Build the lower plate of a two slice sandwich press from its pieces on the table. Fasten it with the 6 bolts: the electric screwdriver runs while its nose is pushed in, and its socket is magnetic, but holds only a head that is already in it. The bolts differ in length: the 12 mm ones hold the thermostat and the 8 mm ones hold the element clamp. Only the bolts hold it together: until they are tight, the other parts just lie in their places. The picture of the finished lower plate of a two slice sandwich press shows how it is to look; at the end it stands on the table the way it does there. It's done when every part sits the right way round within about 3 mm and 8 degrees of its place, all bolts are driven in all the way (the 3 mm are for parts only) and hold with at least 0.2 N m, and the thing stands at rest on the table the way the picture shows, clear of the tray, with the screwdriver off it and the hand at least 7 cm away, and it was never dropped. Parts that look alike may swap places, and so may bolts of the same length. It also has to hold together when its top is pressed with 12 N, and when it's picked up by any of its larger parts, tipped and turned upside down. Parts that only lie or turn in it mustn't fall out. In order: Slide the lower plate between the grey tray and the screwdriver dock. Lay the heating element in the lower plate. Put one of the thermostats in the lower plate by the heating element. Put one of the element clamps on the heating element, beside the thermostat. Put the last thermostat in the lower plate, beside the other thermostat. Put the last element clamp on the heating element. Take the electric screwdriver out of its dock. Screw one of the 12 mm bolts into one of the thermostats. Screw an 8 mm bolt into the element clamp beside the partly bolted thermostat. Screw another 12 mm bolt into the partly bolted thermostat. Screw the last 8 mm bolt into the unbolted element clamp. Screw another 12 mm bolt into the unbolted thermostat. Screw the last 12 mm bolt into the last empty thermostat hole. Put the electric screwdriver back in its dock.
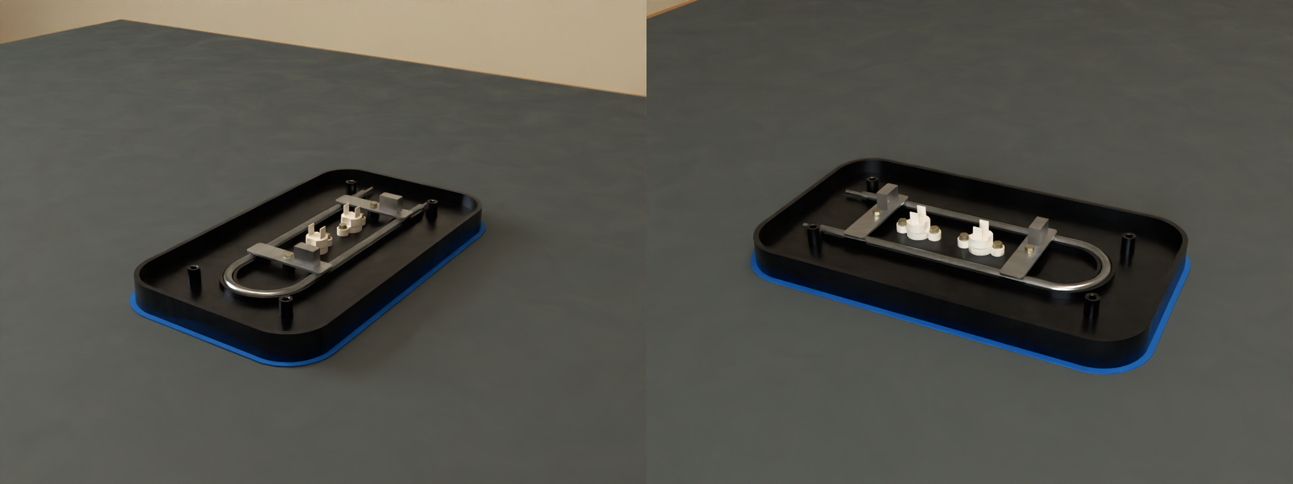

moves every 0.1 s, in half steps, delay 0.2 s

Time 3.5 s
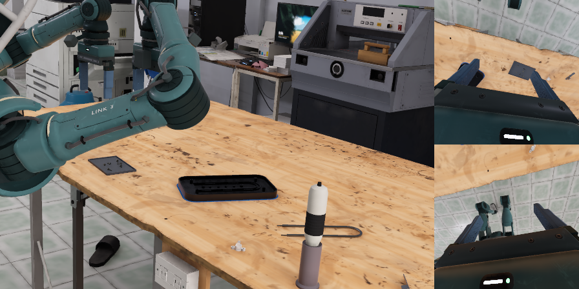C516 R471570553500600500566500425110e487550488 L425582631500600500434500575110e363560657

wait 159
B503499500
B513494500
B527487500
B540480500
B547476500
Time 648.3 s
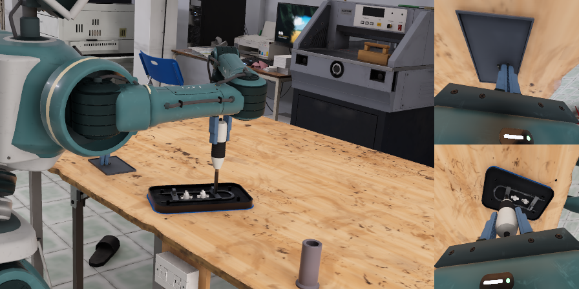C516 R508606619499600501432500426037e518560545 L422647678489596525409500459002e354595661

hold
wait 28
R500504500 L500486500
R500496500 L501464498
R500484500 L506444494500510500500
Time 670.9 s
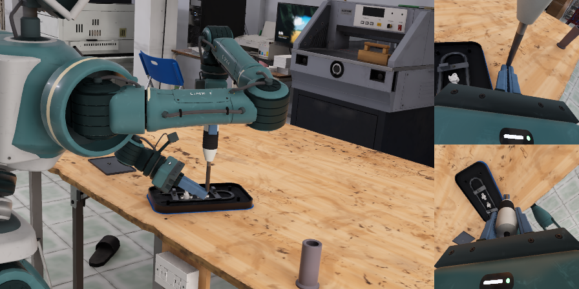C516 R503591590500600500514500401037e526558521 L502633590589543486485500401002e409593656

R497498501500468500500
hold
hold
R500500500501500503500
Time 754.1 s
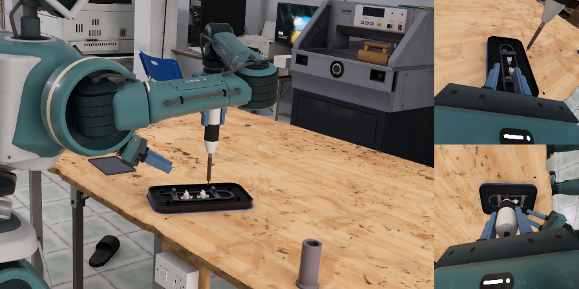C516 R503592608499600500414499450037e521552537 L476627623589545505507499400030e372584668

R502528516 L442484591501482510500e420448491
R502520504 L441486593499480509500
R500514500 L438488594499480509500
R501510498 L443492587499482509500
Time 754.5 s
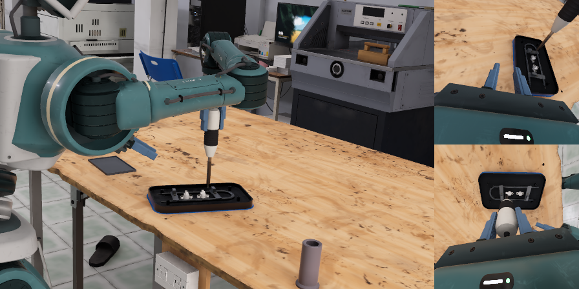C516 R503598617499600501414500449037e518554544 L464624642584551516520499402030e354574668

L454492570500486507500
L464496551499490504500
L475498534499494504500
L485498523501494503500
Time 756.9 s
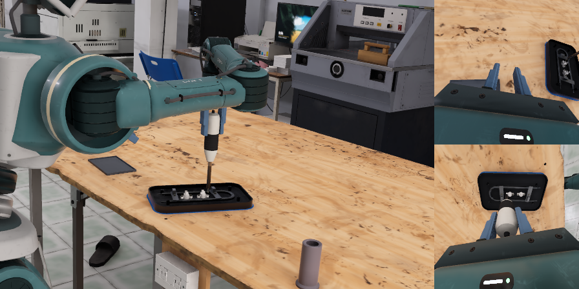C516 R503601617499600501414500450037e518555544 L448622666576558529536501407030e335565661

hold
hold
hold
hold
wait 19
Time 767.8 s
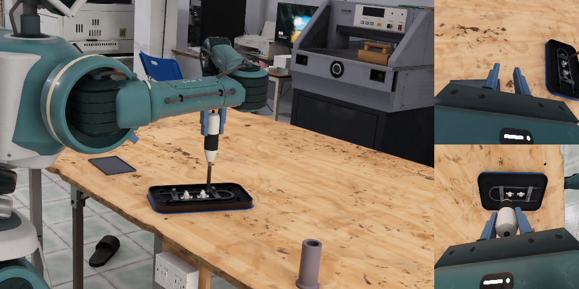C516 R503601617499600501414500450037e518555544 L448622666576558529536501407030e335565661

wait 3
R498502499
R497506501
R498508499
R500506500
R500504500
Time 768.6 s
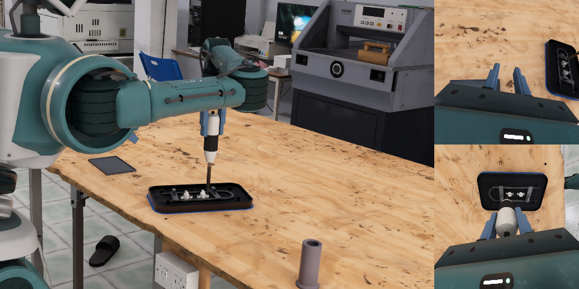C516 R503601617499600501414500450037e518555544 L448622666576558529536501407030e335565661

R500502500
R500498500
hold
hold
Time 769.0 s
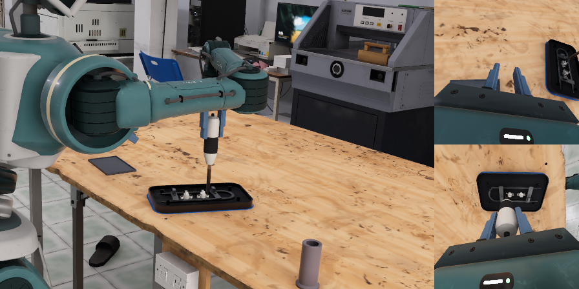C516 R503603617499600501414500450037e518556544 L448622666576558530536501407030e335565661

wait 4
R499498502
hold
R498500503502500501500
R497500501
hold
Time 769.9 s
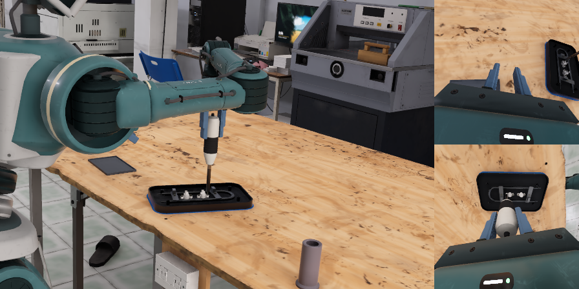C516 R503603617499600501414500450037e518556544 L448622666576558529536501407030e335565661

R498500499
R499500497
hold
R501500498
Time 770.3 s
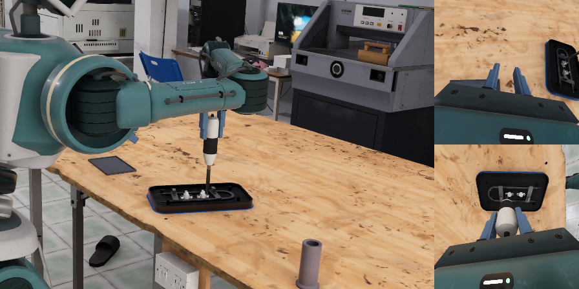C516 R503603617499600501414500450037e518556544 L448622666576558529536501407030e335565661

R503500499
R503502499
R502500501
R501500503
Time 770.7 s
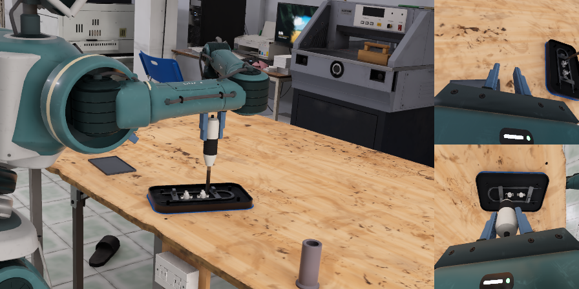C516 R503604617499600502414500449037e518557543 L448622666576558529536501407030e335565661

R499500504
R498502503
hold
R497502501
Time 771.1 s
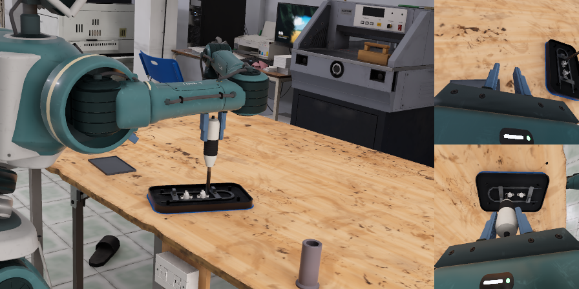C516 R503604617498600501414499450037e518557544 L448622666576558530536501407030e335565661

hold
R498500499
hold
R501500498
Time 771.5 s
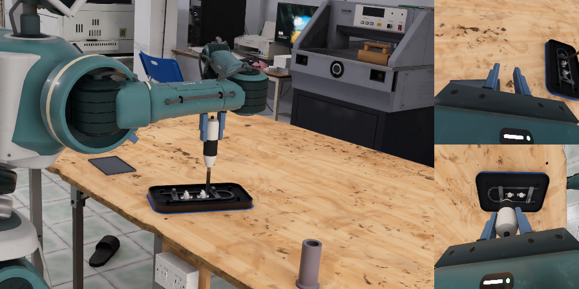C516 R503604618499600501414500450037e518557544 L448622666576558530536501407030e335565661

hold
hold
hold
hold
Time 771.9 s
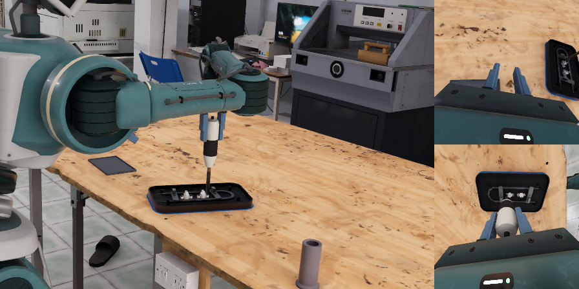C516 R503605617499600501414500450037e518557544 L448622666576558529536501407030e335565661

hold
R499504502
R499506502
hold
R500506500
R500508500
hold
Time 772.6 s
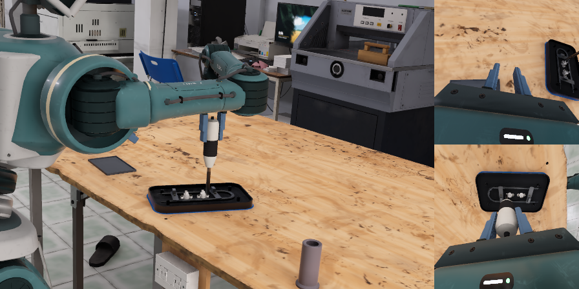C516 R503605617499600501414500450037e518557544 L448622666576558530536501407030e335565661

hold
R500508500
hold
hold
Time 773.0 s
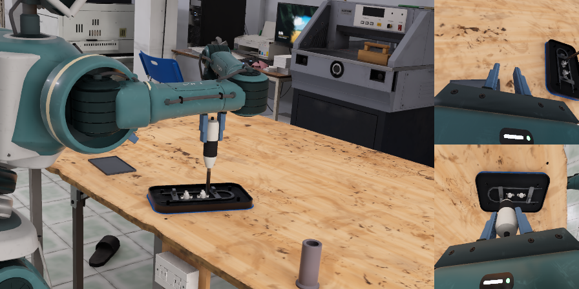C516 R503605617499600501414500450037e518557544 L448622666576558530536501407030e335565661

R500508500
hold
hold
R502508501
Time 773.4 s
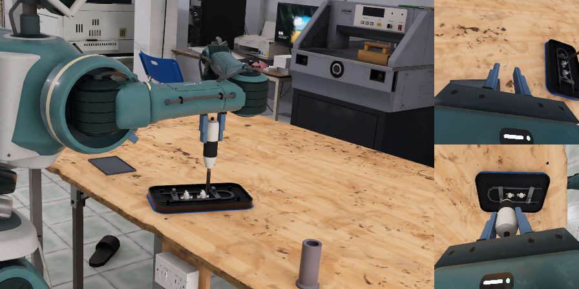C516 R503605617499600501414500450037e518558544 L448622666576558530536501407030e335565661

hold
R500508500
R499508502
hold
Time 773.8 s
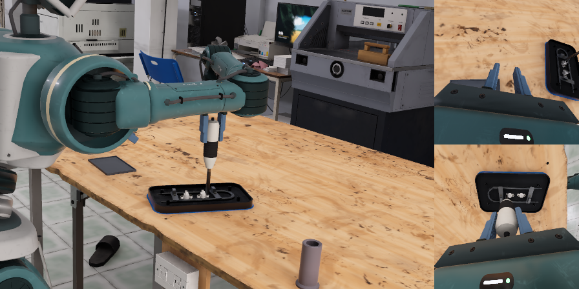C516 R503605617499600501414500450037e518558544 L448622666576558530536501407030e335565661

R500508500
R500510500
hold
hold
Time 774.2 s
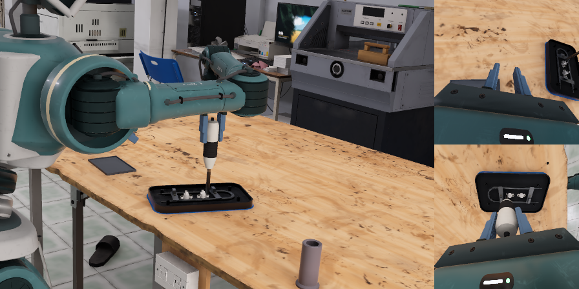C516 R503606617499600501414500450037e518558544 L448622666576558530536501407030e335565661

hold
hold
hold
hold
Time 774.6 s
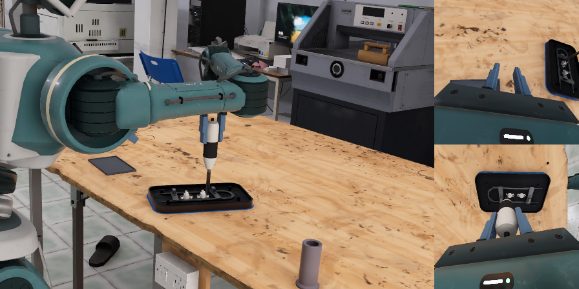C516 R503606617499600501414500450037e518558544 L448622666576558530536501407030e335565661

hold
R500510500
hold
hold
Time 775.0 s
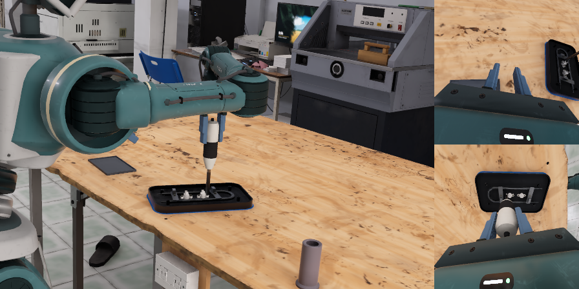C516 R503606617499600501414500450037e518558544 L448622666576558530536501407030e335565661

hold
hold
hold
hold
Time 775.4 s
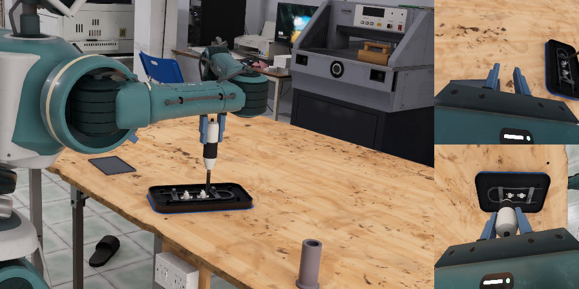C516 R503606617499600501414500450037e518558544 L448622666576558530536501407030e335565661

R500510500
hold
hold
hold
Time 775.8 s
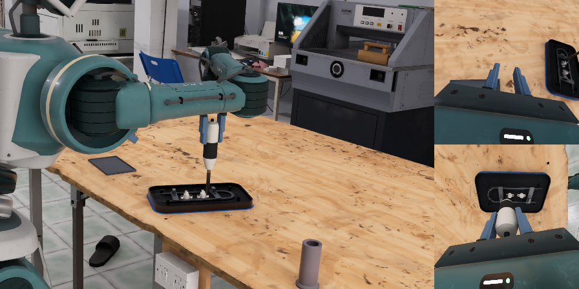C516 R503606617499600501414500450037e518558544 L448622666576558530536501407030e335565661

hold
hold
hold
R502510501
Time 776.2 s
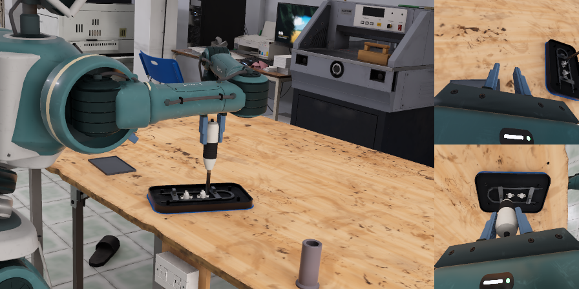C516 R503606617499600501414500450037e518558544 L448622666576558530536501407030e335565661

hold
hold
hold
hold
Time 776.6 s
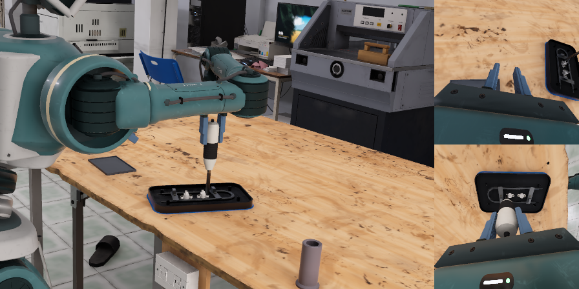C516 R503607617499600501414500450037e518558544 L448622666576558530536501407030e335565661

hold
hold
hold
R500510500
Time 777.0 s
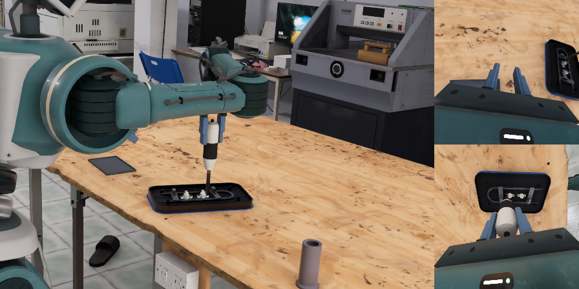C516 R503607617499600501414500449037e518558544 L448622666576558530536501407030e335565661

hold
hold
Re499526502
Le500500500
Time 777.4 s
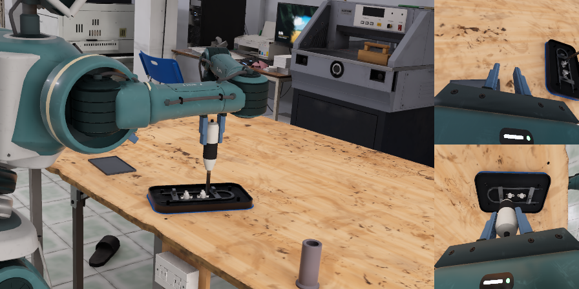C516 R503607617499600501414500449037e518558544 L448622666576558530536501407030e335565661

hold
hold
hold
hold
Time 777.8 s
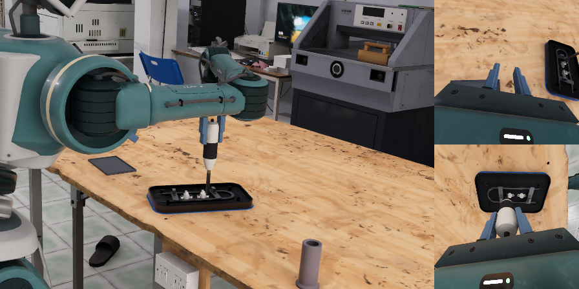C516 R503607617499600501414500449037e518560544 L448621666576558530536501407030e335565661

hold
hold
hold
hold
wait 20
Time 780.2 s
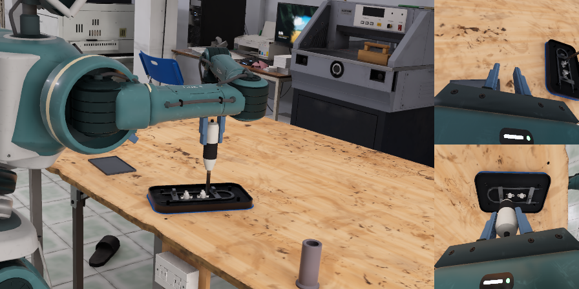C516 R503607617499600501414500450037e518560544 L448622666576558530536501407030e335565661

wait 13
R500504500
R500496500
R500484500
R500474500
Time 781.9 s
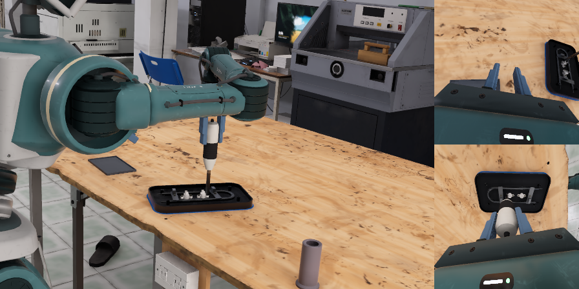C516 R503606617499600501414500450037e518560544 L448622666576558530536501407030e335565661

R500452500
R498436499
R502432494
R506432487500496500500
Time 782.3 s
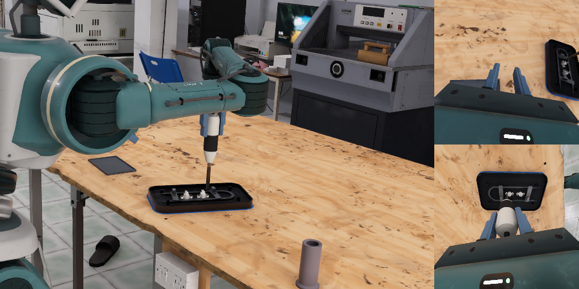C516 R503600617499600502414500450037e518557544 L448622666576558529536501407030e335565661

R515436474500494500500e505456477
R522444455500490500500
R534456434500484500500e521460432
R541474417500480500500
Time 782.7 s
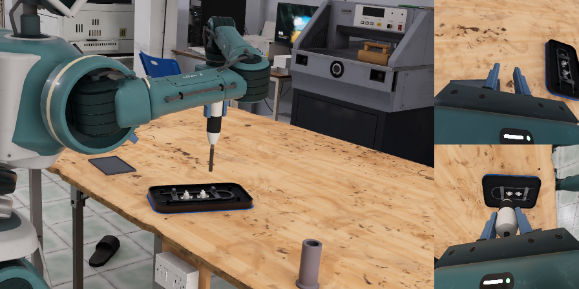C516 R505586613499600501415500447037e518550542 L448622666576558529536501407030e335565661

R546484408500478500500
R547492407500478500500
R547492407498478499500e516500407
R545492405497478501500e506486403
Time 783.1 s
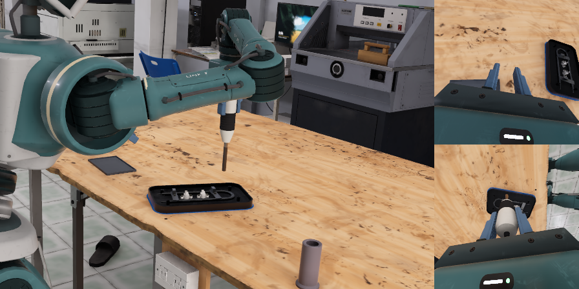C516 R514581596499600502424500435037e523545526 L448622666576558529536501407030e335566661

R543490406499478502500
R541490405500478500500
R543492406500478500500
R544496407498478499500e489512414
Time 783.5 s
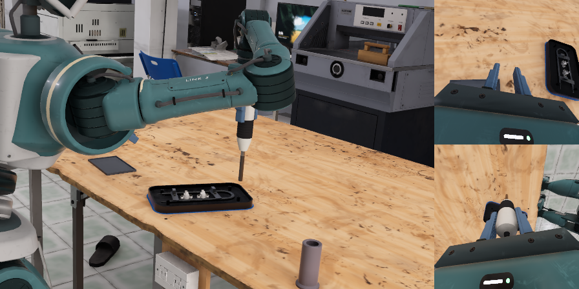C516 R523580576499600502435500424037e525545506 L448622666576558529536501407030e335565661

R546498408500478500500
R546496408500478500500
R546496408499478502500
R545494410498478499500
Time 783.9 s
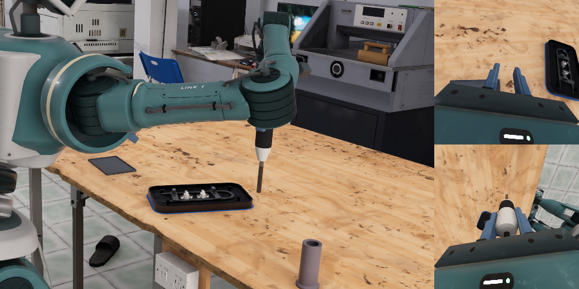C516 R533580557499600502449501414037e523548487 L448622666576558530536501407030e335565661

R543496409498478499500
R545496405500476500500
R545496405500476500500
R546494408500478500500
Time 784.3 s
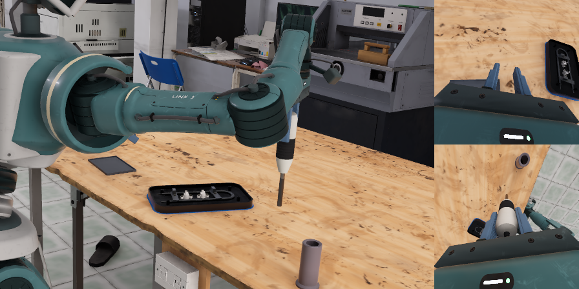C516 R542579537499600501463500407037e518552473 L448622666576558529536501407030e335565661

R538492420498480499500
R531492434498484499500
R522494452500488500500
R515496467500492500500
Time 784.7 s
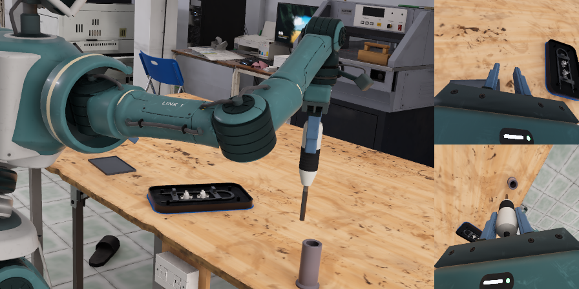C516 R551578519499600501478500402037e513555463 L448622666576558529536501407030e335565661

R510498478
R507498486500498500500
R504496493500498500500
R502496497
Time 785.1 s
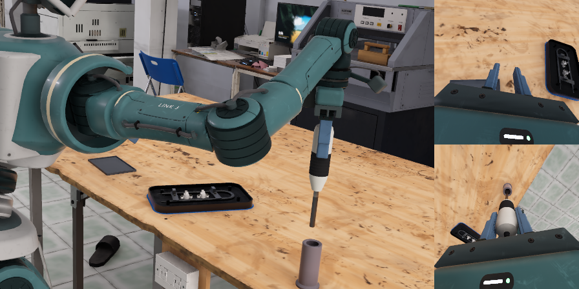C516 R554578513499600501483501401037e511556460 L448622666576558530536501407030e335565661

hold
hold
R499498502
hold
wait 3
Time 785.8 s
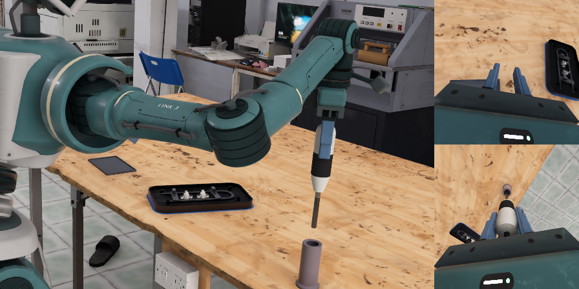C516 R555578512499600501484501401037e510556460 L448622666576558530536501407030e335565661

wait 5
R498506499
R498524499
R499544497
R498556499
R498562499
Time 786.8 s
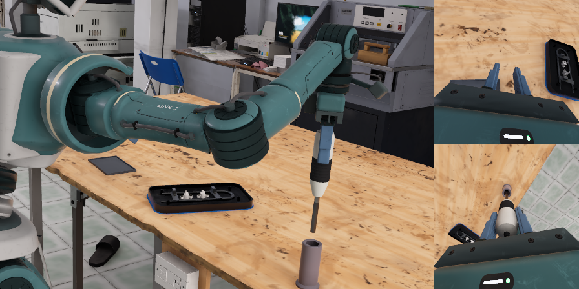C516 R554582512500600501484501401037e510556459 L448622666576558529536501407030e335565661

R498564499
R498562496
R498554499
R498542499
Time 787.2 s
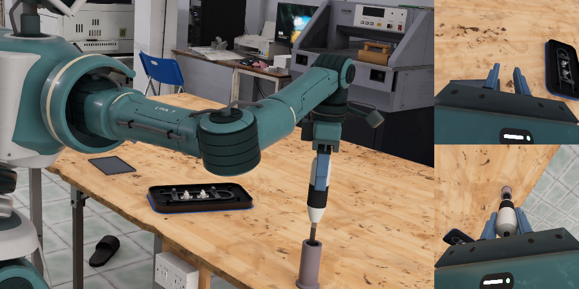C516 R554595512499600501484500401037e507559456 L448622666576558529536501407030e335565661

R499530502
R499520502
R499512502
R500506500
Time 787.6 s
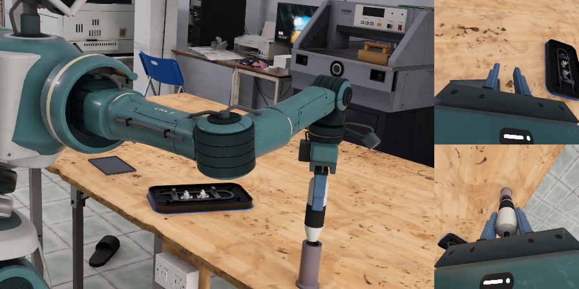C516 R554604511499600500484500401037e506560454 L448622666576558530536501407030e335565661

R500502500
hold
hold
hold
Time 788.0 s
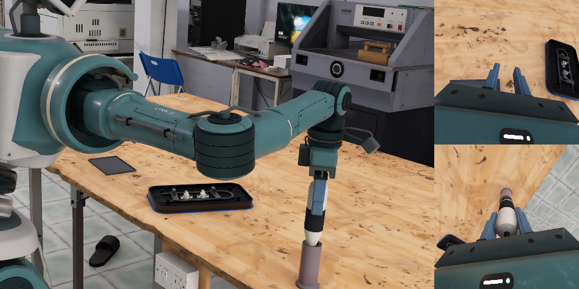C516 R554606512499600501484500401037e506560454 L448622666576558530536501407030e335565661

hold
R499500502
R500504500
R500506500
R500506500
R500506500
R500496500
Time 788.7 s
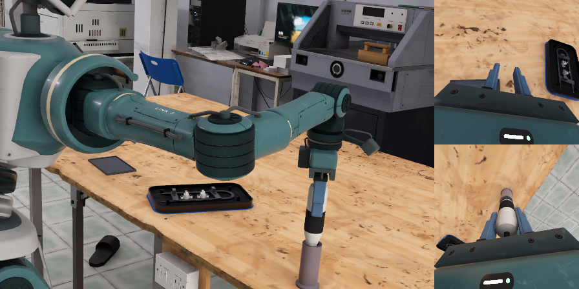C516 R554607512500600501484501401037e506560454 L448622666576558530536501407030e335565661

hold
hold
hold
hold
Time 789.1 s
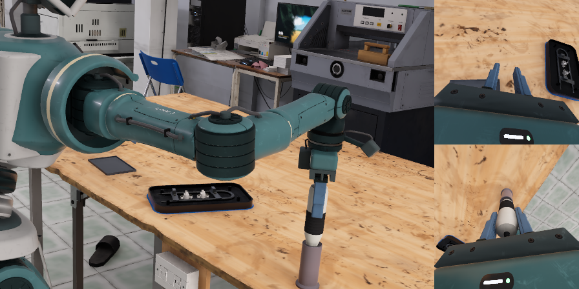C516 R554607512500600501484500401037e506560454 L448622666576558530536501407030e335565661

hold
R497500501500500500525
R497500501498498499500
hold
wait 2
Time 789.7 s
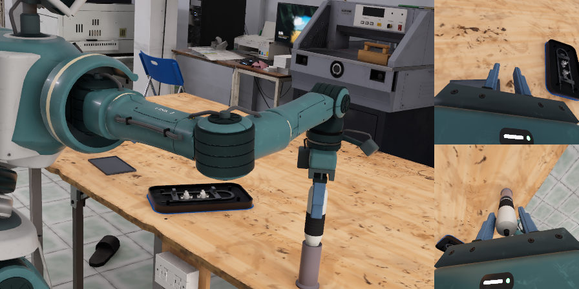C516 R554607512500600500484500401053e506560454 L448622666576558530536501407030e335565661

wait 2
R494488501
R483470503
R472454506
R465446506
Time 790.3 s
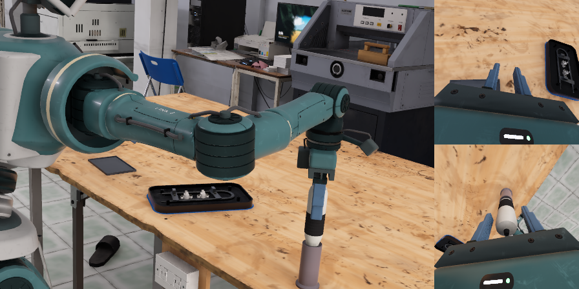C516 R554606512500600500485500401062e506560454 L448622666576558530536501407030e335565661

R466448504
R472456503
R479468503
R486476503
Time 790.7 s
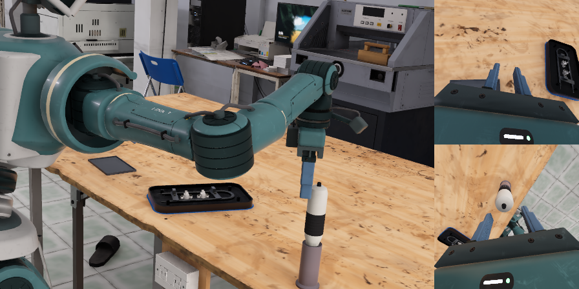C516 R547596513500600500485500401062e505559453 L448622666576558530536501407030e335565661

R489484502
R492488502
R494492501
hold
